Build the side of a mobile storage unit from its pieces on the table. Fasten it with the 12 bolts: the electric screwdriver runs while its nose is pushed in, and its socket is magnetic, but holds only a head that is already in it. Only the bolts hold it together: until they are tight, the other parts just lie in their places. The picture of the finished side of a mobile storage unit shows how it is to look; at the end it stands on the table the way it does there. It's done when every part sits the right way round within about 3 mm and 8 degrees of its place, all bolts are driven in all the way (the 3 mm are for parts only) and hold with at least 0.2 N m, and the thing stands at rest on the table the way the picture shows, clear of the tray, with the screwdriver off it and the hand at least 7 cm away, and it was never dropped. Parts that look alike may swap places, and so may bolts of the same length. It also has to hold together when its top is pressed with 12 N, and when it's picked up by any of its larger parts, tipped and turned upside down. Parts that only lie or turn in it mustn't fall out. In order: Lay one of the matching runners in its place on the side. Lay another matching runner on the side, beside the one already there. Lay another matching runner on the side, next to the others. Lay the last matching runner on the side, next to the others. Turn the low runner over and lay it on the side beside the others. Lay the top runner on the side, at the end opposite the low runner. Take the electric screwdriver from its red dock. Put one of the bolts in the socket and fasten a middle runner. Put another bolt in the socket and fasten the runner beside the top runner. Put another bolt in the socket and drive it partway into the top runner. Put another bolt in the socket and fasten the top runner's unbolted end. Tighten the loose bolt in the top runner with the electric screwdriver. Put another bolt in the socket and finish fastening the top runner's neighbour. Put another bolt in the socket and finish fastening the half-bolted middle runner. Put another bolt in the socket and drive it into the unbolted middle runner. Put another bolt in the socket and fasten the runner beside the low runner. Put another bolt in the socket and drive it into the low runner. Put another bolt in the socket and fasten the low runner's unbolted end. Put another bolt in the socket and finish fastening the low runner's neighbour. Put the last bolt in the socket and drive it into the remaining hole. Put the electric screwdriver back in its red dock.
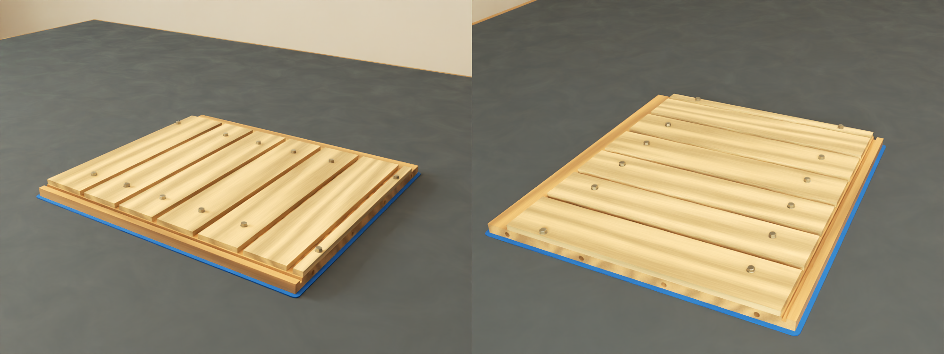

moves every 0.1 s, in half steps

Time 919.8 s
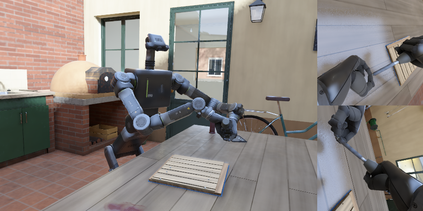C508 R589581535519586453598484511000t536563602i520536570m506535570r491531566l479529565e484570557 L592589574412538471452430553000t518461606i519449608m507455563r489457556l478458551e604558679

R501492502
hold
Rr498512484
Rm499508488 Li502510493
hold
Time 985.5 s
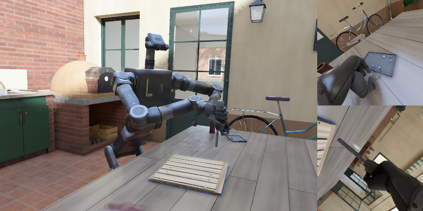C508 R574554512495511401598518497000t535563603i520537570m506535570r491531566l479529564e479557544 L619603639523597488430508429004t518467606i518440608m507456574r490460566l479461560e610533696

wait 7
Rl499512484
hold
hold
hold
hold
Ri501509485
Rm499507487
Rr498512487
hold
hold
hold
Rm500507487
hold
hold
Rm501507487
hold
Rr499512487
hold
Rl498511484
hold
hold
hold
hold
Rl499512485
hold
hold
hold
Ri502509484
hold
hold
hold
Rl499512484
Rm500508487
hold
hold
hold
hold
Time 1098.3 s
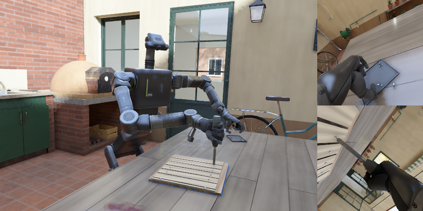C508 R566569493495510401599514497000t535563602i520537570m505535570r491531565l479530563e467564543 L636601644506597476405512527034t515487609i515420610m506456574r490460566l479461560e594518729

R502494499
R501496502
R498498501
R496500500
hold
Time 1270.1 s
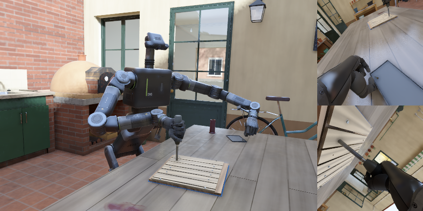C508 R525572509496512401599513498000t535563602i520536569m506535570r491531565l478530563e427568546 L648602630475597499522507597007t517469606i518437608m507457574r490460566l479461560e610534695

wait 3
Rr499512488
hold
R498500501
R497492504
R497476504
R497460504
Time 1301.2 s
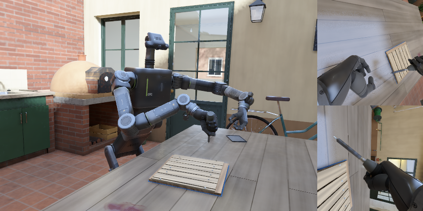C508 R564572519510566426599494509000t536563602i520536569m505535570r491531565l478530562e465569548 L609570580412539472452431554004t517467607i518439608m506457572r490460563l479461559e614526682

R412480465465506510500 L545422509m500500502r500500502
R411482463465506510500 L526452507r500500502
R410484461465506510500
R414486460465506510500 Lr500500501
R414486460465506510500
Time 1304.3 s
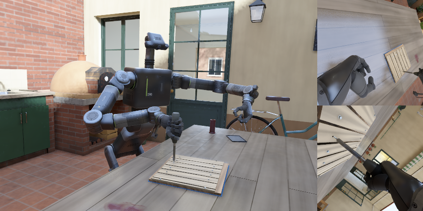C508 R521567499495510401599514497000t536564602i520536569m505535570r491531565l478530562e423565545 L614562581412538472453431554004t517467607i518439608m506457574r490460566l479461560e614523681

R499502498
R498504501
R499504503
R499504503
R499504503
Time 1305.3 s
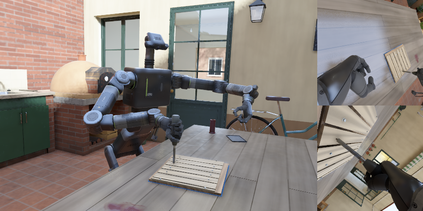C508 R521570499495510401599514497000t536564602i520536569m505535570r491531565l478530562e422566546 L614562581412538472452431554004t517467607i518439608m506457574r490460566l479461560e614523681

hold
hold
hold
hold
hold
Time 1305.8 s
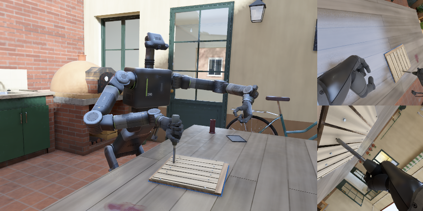C508 R521570499495510401599514497000t536564602i520536569m505535570r491531565l478530562e422566546 L614562581412538472453431554004t517467607i518439608m506457574r490460566l479461560e614523681

R498500501l500511485
R498506501
R498510501
R497510499
R499508498502500499500
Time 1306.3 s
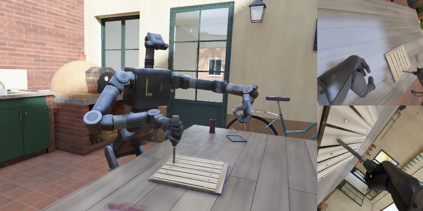C508 R521571499495510401599514497000t536564602i520536569m505535570r491531565l479530562e422566546 L614562581412538472452431554004t517467607i518439608m506457574r490460566l479461560e614523681

hold
R498508501
hold
hold
hold
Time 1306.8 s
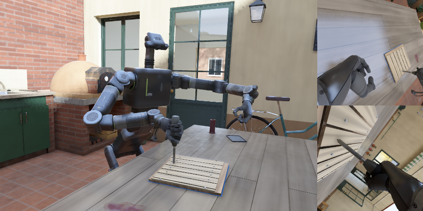C508 R521571498495511401599514497000t536564602i520536569m505535570r491531565l479530562e422566546 L614562581412538472453431554004t517467607i518439608m506457574r490460566l479461560e614523681

hold
hold
R498508501
hold
hold
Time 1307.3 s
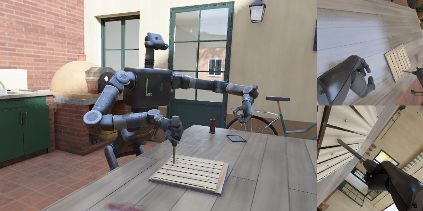C508 R521571498495511401599514497000t536564602i520536569m505535570r491531565l479530562e422566546 L614562581412538472453431554004t517467607i518439608m506457574r490460566l479461560e614523681

Rl499511485
hold
hold
R499508503
hold
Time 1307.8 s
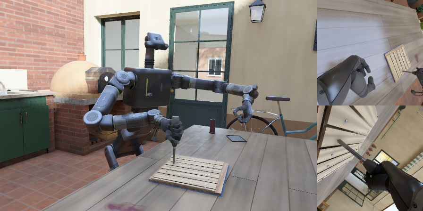C508 R521571498495511401599514497000t536564602i520536569m505535570r491531565l478530562e422566546 L614562581412538472453431554004t517467607i518439608m506457574r490460566l479461560e614523681

hold
hold
Ri501510488
hold
hold
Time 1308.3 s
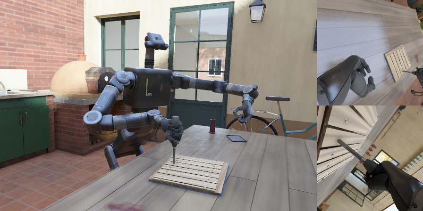C508 R521572498495511401599514497000t535564602i520536569m505535570r491531565l478530562e422566546 L614562581412538472453431554004t517467607i518439608m506457574r490460566l479461560e614523681

R498508501
Rl500511485
hold
hold
hold
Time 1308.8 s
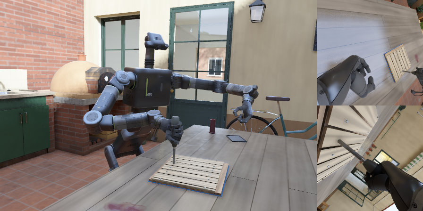C508 R521572498495511401599514497000t535564602i520536569m505535570r491531565l478530562e422566546 L614562581412538472453431554004t517467607i518439608m506457574r490460566l479461560e614523681

R499508503
hold
hold
hold
hold
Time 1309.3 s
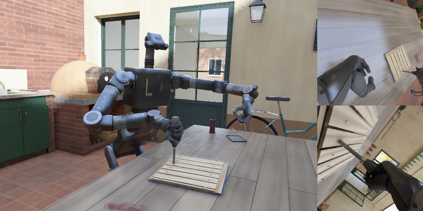C508 R521572498495511401599514497000t535564602i520536569m505535570r491531565l478530562e422566546 L614562581412538472453431554004t517467607i518439608m506457574r490460566l479461560e614523681

hold
hold
R498508501
hold
hold
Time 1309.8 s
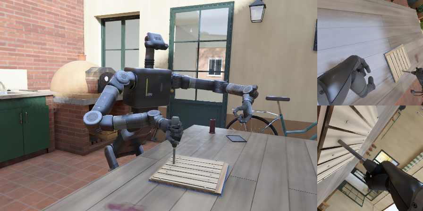C508 R521572498495511401599514497000t535564602i520536569m505535570r491531565l478530562e422566546 L614562581412538472453431554004t517467607i518439608m506457574r490460566l479461560e614523681

hold
hold
hold
R499508503
hold
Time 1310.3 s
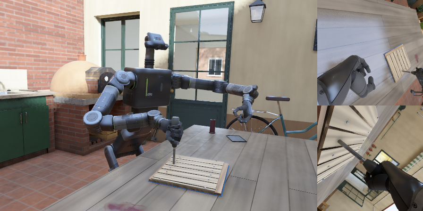C508 R521572499496511401599514497000t535564602i520537569m505535570r491531565l478530563e422566546 L614562581412538472453431554004t517467607i518439608m506457574r490460566l479461560e614523681

Ri501510487
hold
Rl499511485
hold
hold
Re526608609
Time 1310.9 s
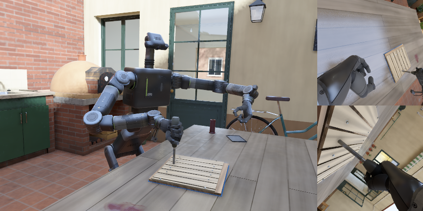C508 R521572498496511401599514497000t535564602i520536569m505535570r491531565l478530562e422566546 L614562581412538472452431554004t517467607i518439608m506457574r490460566l479461560e614523681

R499502503
R494498505
R496482506
R498468505
R497460504
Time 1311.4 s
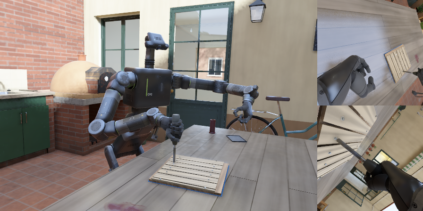C508 R521568499495510401599514497000t535564602i520536569m505535570r491531565l478530562e426579558 L614563581412538472453431554004t517467607i518439608m506457574r490460566l479461560e614523681

hold
hold
hold
Rm501507486
Ri502510487
hold
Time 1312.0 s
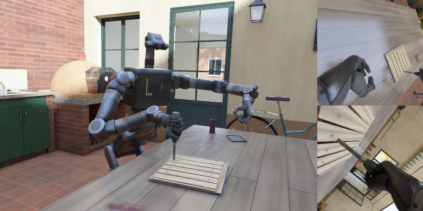C508 R521567499495510401599514497000t535564602i520537569m506535569r491531565l478530562e426578557 L614562581412538472453431554004t517467607i518439608m506457574r490460566l479461560e614523681

hold
Rm500508488l500511484
hold
Ri501510487
hold
hold
Rm500508489
hold
hold
Rm499508489
hold
hold
hold
Ri501510487
hold
Rm500509490
hold
hold
Rl499511485
hold
hold
hold
Rm500507488
hold
hold
hold
hold
hold
hold
hold
Rm500507487
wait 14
Rl500511484
hold
hold
hold
hold
hold
hold
hold
hold
Ri500510487l500511485
hold
hold
Ri501510487m500507487
Rl499511485
hold
hold
hold
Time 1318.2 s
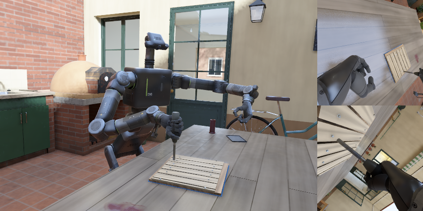C508 R521567499495510401599514497000t535564602i520536569m505535570r491531565l478530562e426578557 L614562581412538472453431554004t517467607i518439608m506457574r490460566l479461560e614523681

R498482501
R500460500m501507486
R500444500
R498440501r498512489
R496444502
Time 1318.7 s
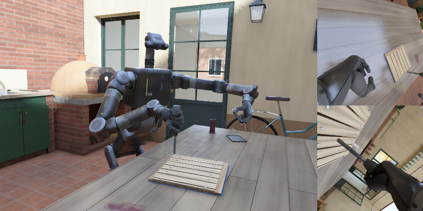C508 R521559499495510401599514497000t535564602i520537569m506535569r491531565l478530562e429575553 L614562581412538472453431554004t517467607i518439608m506457574r490460566l479461560e614523681

R498446501
R512448497502514499500m500508488
R531446490502534499500
R548450485502550499500i502510487
R557454481501560502500
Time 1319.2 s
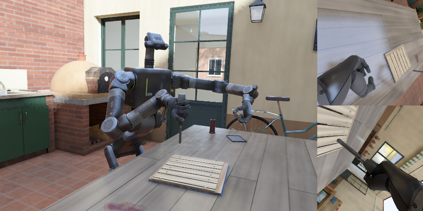C508 R524546497480510403597514482000t535564602i520537569m506535568r491531565l478530562e450574549 L614562581412539472452431554004t517467607i518439608m506457574r490460566l479461560e614523681

R547466486501548502500m499508489
R521480497502524499500
R499494503501506497500
hold
R497498499
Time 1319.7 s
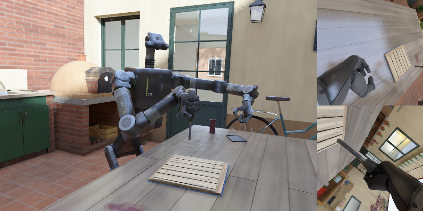C508 R531540495455510411589514456000t535564602i520537569m505535569r491531565l478530562e467570550 L614562581412539472453431554004t517467607i518439608m506457574r490460566l479461560e614523681

hold
Rm500509490r499512489
Ri501510487 B499501505
B497502513
B495503522
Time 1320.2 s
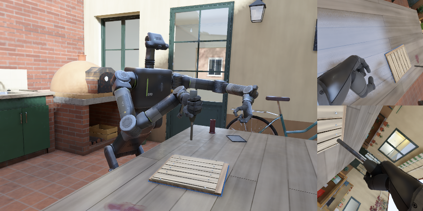C508 R533541496456510411589514457000t535564602i520537569m506535569r491531565l478530562e469570550 L615563582412538471452431554004t517467607i518439608m506457574r490460566l479461560e613523684

B493504530
B491505538
B490507545
B488508553
B486508559
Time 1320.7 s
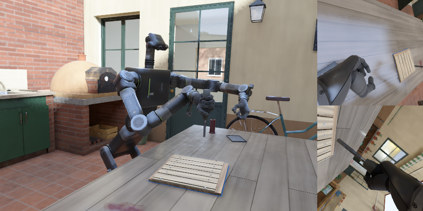C508 R555541512471510405595514472000t535564602i520537569m506535569r491531565l478530562e483570555 L622562610418538458444431545004t517467607i518439608m506457574r490460566l479461560e605523710

R496496502 B485509566
B484509570
B483510573
B482510577
B481510579
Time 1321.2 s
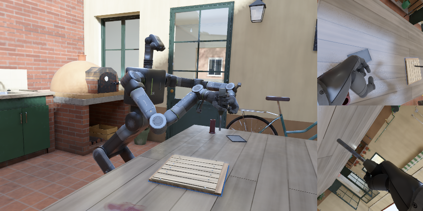C508 R584541542494510401599514496000t535564602i520537569m506535569r491531565l478530562e505570568 L625562654431538439435431531004t517467607i518439608m506457574r490460566l479461560e581523750

Rm500509490 B481511580
B481511581
B481511580
B481510579
B482510576
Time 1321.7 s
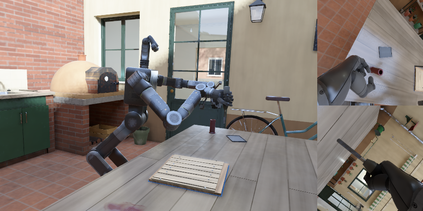C508 R608541589525510404595514526000t535564602i520537569m506535569r491531565l478530562e525570590 L613563708453538421429431509004t517467607i518439608m506457574r490460566l479461560e542523786

Ri501509486 B483510574
Rm499509491 B484510570
B485509565
B487508559
B488507553
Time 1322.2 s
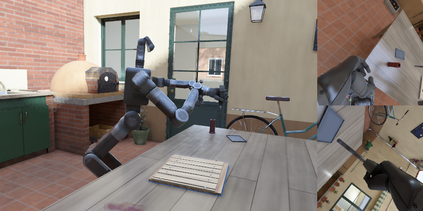C508 R617540638551510415584514552000t535564602i520537569m505535569r491531565l478530562e536570612 L587562753477538410429431488004t517467607i518439608m506457574r490460566l479461560e502523806

B489506546
B491505538
B493504531
B495503522
B497502513
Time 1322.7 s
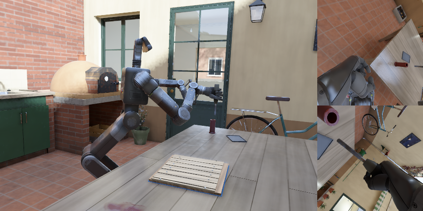C508 R616540661563510423576514563000t535564602i520537569m505535569r491531565l478530562e540570624 L571562771490538408431431479004t517467607i518439608m506457574r490460566l479461560e480523812

hold
Rm500509490
Rl500511484
hold
hold
